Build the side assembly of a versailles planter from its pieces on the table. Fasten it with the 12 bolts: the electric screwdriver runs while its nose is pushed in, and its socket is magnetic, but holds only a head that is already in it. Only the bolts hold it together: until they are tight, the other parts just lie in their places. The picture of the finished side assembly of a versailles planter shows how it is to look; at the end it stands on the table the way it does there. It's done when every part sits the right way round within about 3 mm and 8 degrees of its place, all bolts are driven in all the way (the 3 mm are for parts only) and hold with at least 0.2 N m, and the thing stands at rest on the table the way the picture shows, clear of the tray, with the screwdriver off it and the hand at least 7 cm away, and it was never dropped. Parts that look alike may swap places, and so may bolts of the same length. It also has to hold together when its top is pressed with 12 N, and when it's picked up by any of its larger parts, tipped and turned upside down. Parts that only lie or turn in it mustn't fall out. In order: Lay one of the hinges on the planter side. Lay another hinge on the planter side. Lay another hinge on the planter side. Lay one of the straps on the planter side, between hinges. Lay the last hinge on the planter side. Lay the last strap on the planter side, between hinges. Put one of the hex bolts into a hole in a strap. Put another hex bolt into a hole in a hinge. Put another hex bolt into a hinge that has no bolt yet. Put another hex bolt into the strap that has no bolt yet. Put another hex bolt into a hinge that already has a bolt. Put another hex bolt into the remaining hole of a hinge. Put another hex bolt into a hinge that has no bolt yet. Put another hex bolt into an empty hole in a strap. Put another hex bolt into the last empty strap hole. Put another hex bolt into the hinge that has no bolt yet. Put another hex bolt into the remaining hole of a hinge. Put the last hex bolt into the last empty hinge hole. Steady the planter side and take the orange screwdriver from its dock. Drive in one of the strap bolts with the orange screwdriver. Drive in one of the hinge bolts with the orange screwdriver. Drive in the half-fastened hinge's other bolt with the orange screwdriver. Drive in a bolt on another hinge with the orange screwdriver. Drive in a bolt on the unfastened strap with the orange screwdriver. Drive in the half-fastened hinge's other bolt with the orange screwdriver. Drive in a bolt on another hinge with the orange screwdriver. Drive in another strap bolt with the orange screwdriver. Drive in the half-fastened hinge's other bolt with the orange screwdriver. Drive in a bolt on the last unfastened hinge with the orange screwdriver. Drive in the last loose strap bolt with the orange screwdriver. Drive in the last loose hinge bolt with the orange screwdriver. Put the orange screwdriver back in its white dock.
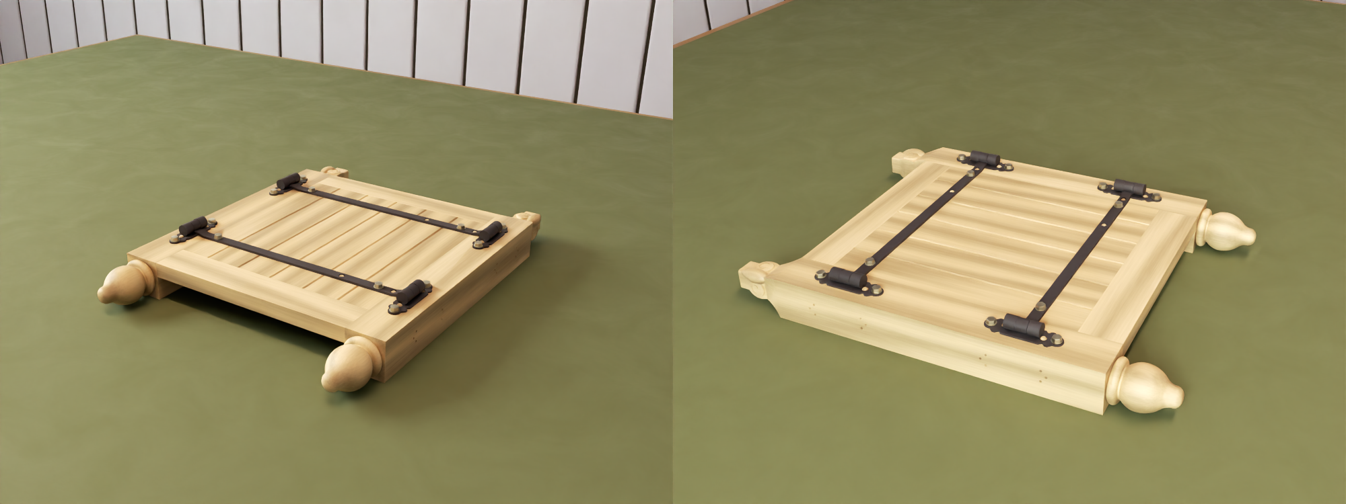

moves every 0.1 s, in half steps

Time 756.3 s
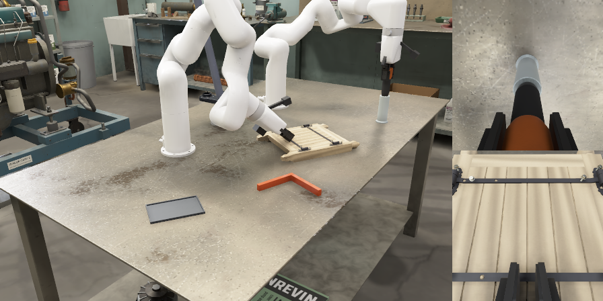C523 R554635599570566527536500407014e502524604 L661599664500600500437500423037e614544760

hold
hold
hold
hold
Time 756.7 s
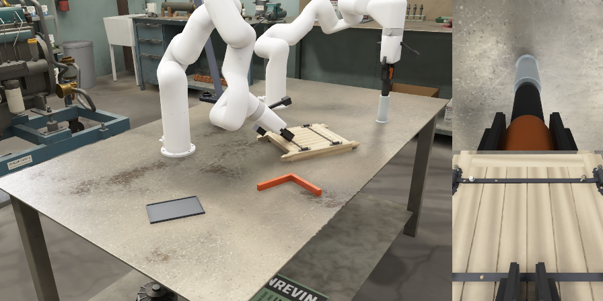C523 R554635599570566527536500407014e502524604 L661599664500600500437500423037e614544760

hold
hold
hold
hold
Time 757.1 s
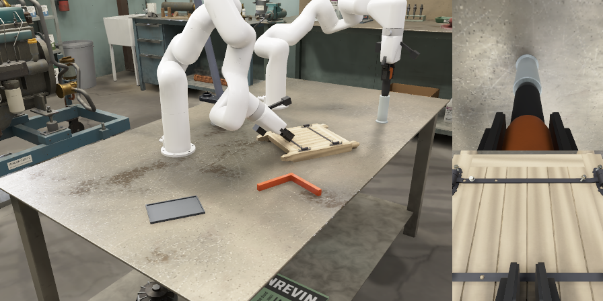C523 R554635599570566527536500407014e502524604 L661599664500600500437500423037e614544760

hold
hold
hold
hold
hold
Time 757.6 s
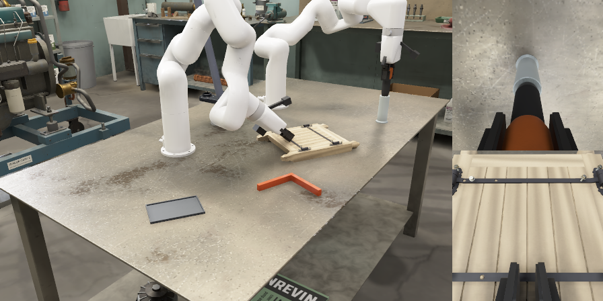C523 R554635599570566527536500407014e502524604 L661599664500600500437500423037e614544760

hold
hold
hold
hold
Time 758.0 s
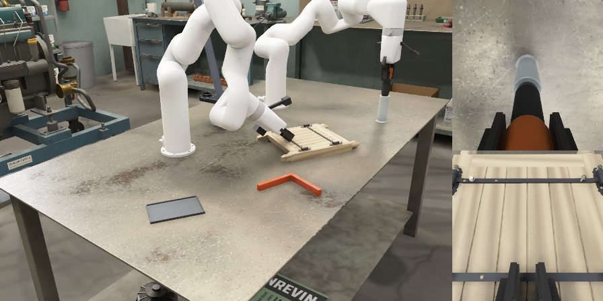C523 R554635599570566527536500407014e502524604 L661599664500600500437500423037e614544760

hold
hold
hold
hold
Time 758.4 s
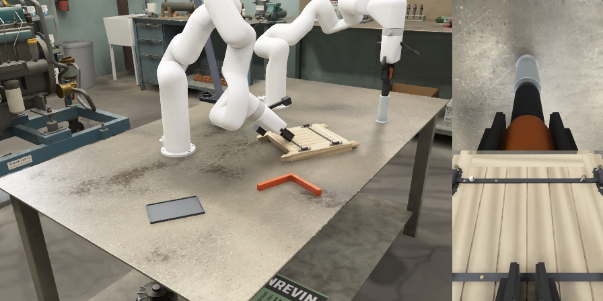C523 R554635599570566527536500407014e502524604 L661599664500600500437500423037e614544760

hold
hold
hold
hold
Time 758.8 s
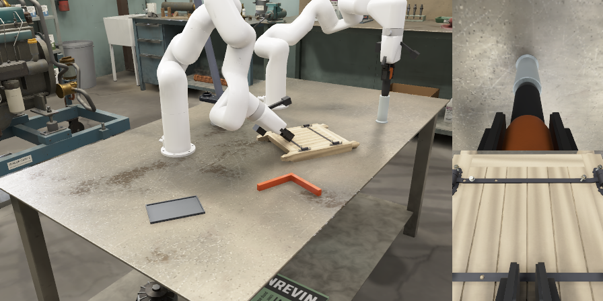C523 R554635599570566527536500407014e502524604 L661599664500600500437500423037e614544760

hold
hold
hold
hold
hold
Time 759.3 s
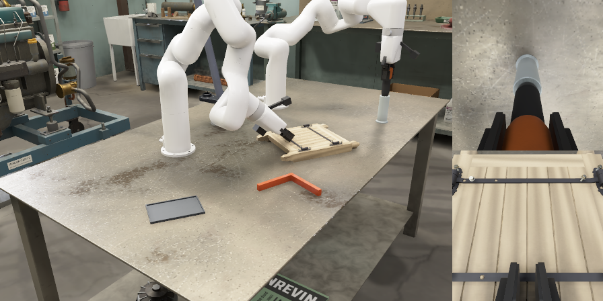C523 R554635599570566527536500407014e502524604 L661599664500600500437500423037e614544760

hold
hold
hold
L500496500
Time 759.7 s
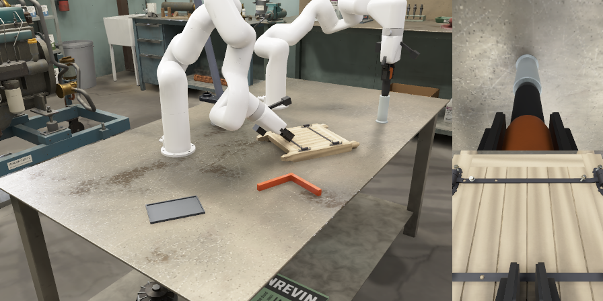C523 R554635599570566527536500407014e502524604 L661599664500600500437500423037e614544760

L502484500
L502464500
L500436498e496484488
L496420498
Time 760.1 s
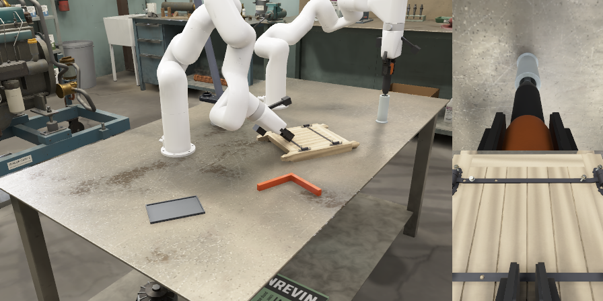C523 R554635599570566527536500407014e502524604 L661593664500600499437499423037e614542759

L498400500
L500388496
L498388490
L487396478502504500500
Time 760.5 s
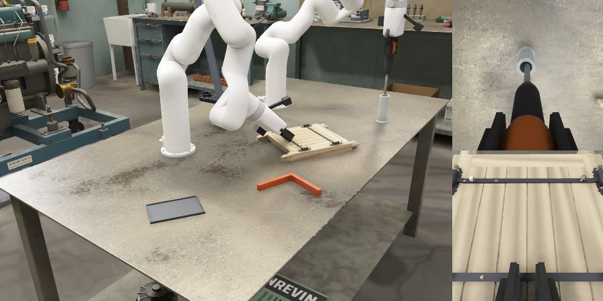C523 R554635599570566527536500407014e502524604 L660571663500600499437499423037e611534753

L469412455500508500500e495472442
L448438431500510500500
L436462420502512498500
L430474416500512498500
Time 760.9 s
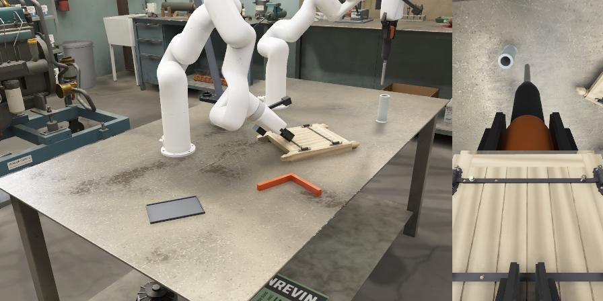C523 R554635599570566527536500407014e502524604 L653558653499600500433499426037e609529740

L426486420500512500500
L424492426500512500500
L416498428500514500500
L408498430498516500500
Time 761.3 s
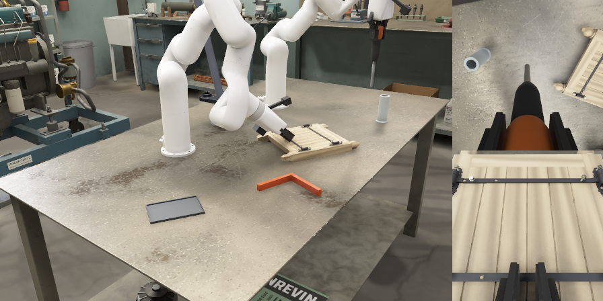C523 R554635599570566527536500407014e502524604 L634556634500600500425500434037e608526729

L409502440498514500500e495498464
L405506446500514500500
L401510452500514500500
L401512458500514500500
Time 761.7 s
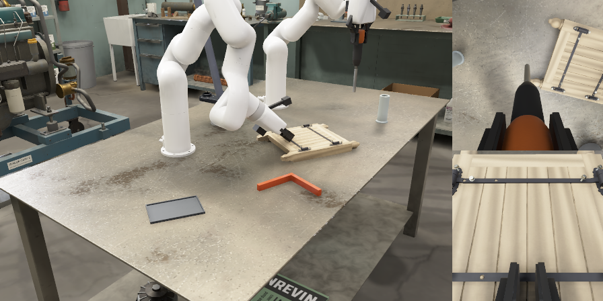C523 R554635599570566527536500407014e502524604 L617557624500600500419500441037e606525722

L399518464500514502500
L393520469500514500500
L389524475498512500500
L389528481498512500500
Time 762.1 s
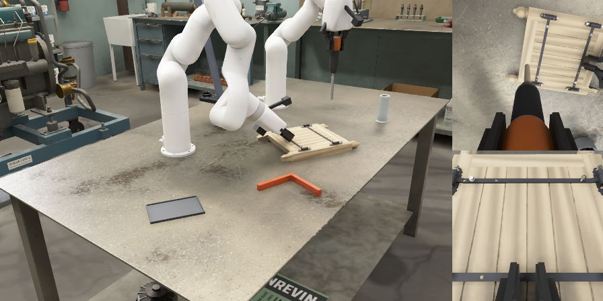C523 R554635599570566527536500407014e502524604 L591562616500600500413500451037e603524717

L396532489498512502500e498502482
L392540495500512502500
L398544501500512500500
L404550502500512500500
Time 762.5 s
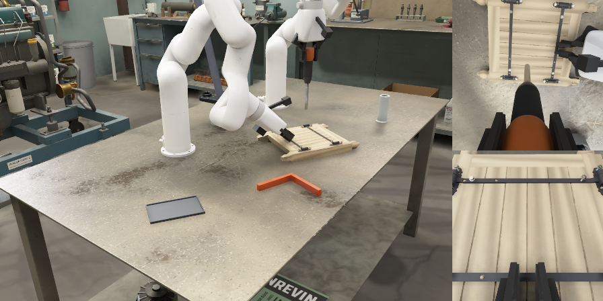C523 R554635599570566527536500407014e502524604 L569570614500600500409500458037e602524713

L416554504500510500500
L430556506500508502500e504508484
L448552507
L468544505500502502500
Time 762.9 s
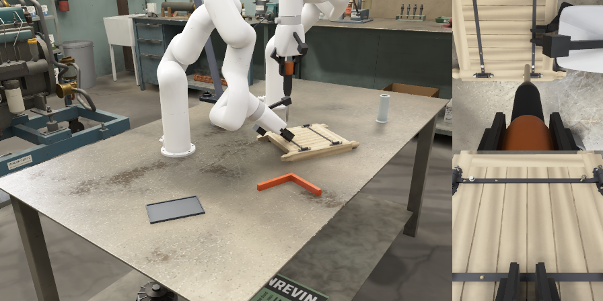C523 R554635599570566527536500407014e502524604 L554582615500600500407500464037e602525710

L484534502500502500500
L492526500
L496516498
L498512498
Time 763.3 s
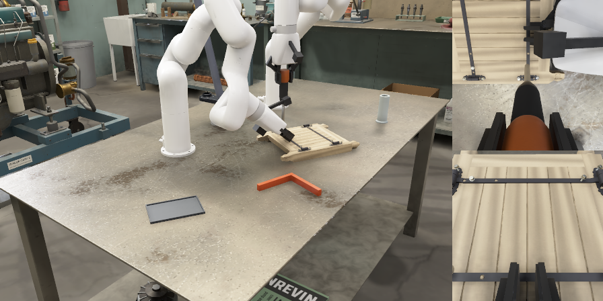C523 R554635599570566527536500407014e502524604 L551587615500600500406500465037e602526709

L500506500
hold
hold
hold
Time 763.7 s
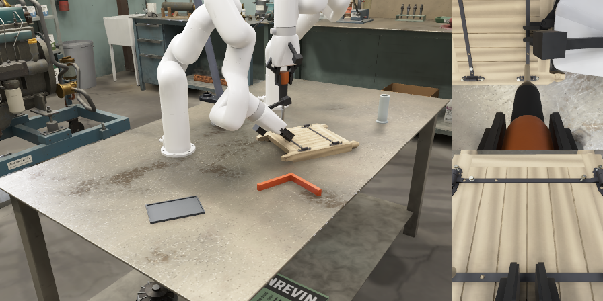C523 R554635599570566527536500407014e502524604 L551589615500600500406500465037e602526709

hold
hold
hold
hold
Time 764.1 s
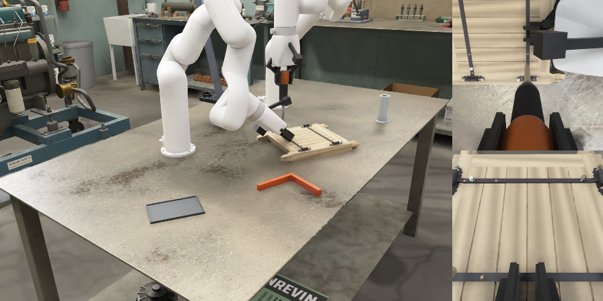C523 R554635599570566527536500407014e502524604 L551589615500600500406500465037e602526709

hold
hold
hold
hold
hold
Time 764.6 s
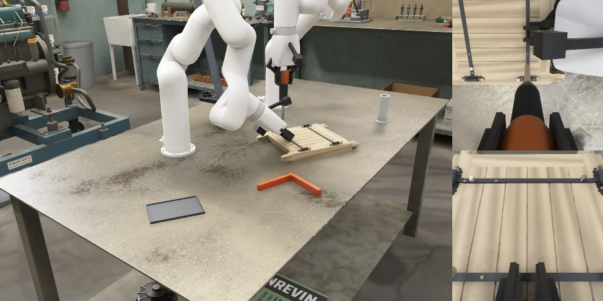C523 R554635599570566527536500407014e502524604 L551589615500600500406500465037e602526709

hold
hold
hold
hold
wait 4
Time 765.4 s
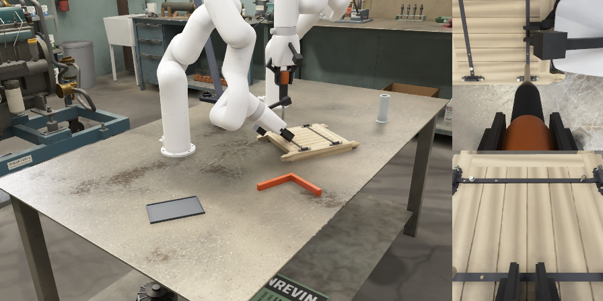C523 R554635599570566527536500407014e502524604 L551589615500600500406500465037e602526709

hold
hold
hold
hold
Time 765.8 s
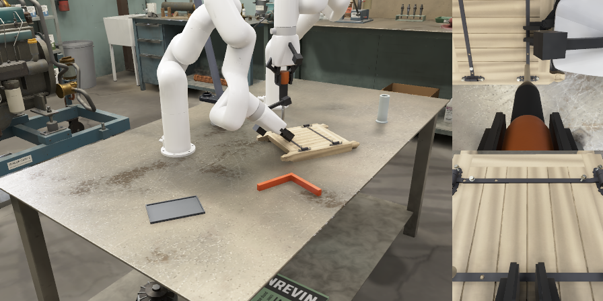C523 R554635599570566527536500407014e502524604 L551589615500600500406500465037e602526709

hold
hold
hold
hold
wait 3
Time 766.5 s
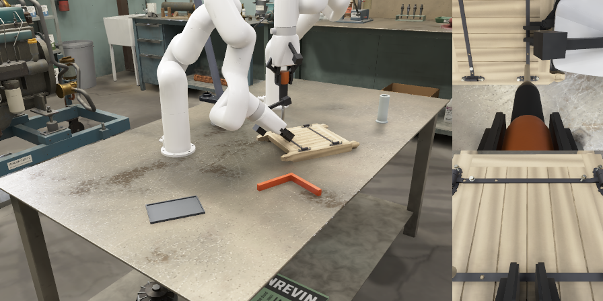C523 R554635599570566527536500407014e502524604 L551589615500600500406500465037e602526709

hold
hold
L498500504
L496502508
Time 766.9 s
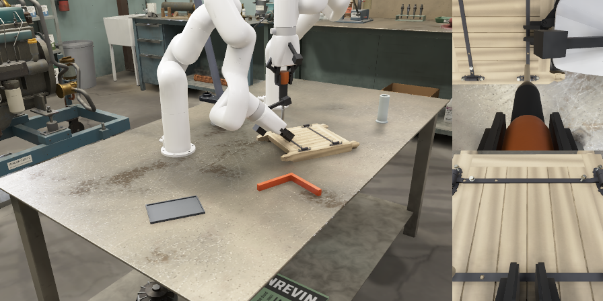C523 R554635599570566527536500407014e502524604 L551589616500600500406500465037e602526709

L496504510
L498506510
L498508508
L498506502
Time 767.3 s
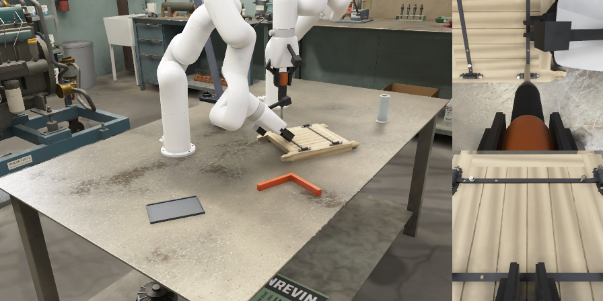C523 R554635599570566527536500407014e502524604 L550591617499600500406500465037e603526710

L500504500
L500504500
L500504500
L500504500
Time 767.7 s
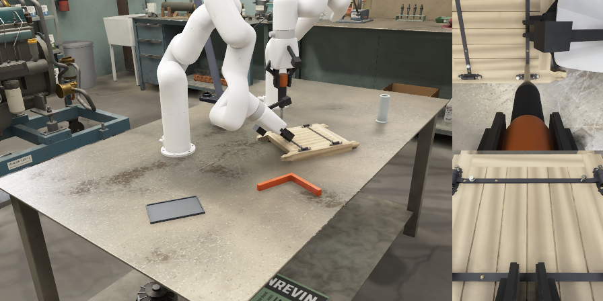C523 R554635599570566527536500407014e502524604 L550592617499600500406499465037e603526710

L500504500
L500506500
hold
L500508502
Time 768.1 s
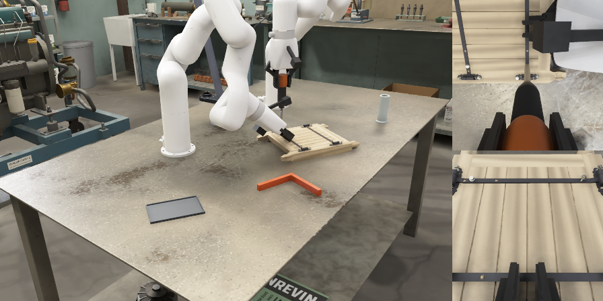C523 R554635599570566527536500407014e502524604 L550592617499600500406499465037e603526710

hold
L500508502
L502508500
L500510500
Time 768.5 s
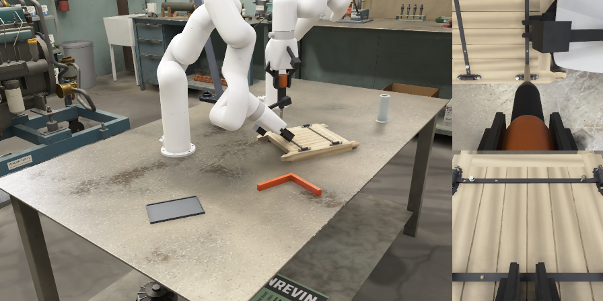C523 R554635599570566527536500407014e502524604 L550592617500600500406500465037e603526710

L502512502
L500512502
L502512502
hold
